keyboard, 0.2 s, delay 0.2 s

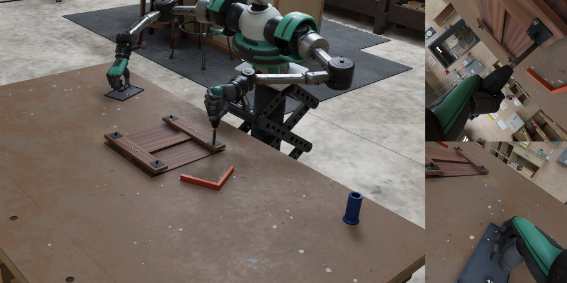R -317 939 2185, 21 97 -10, -45 1 -89, 0, tips 17 36 107, 18 58 108, 7 43 74, -10 40 66, -22 39 60. L 51 777 1653, -5 11 -99, 98 -20 -7, 0, tips 36 -66 101, 19 -35 72, 5 -34 72, -9 -29 69, -21 -27 68. Base. Camera 1714, 2 47 88, 100 -5 0

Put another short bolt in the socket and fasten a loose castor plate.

-
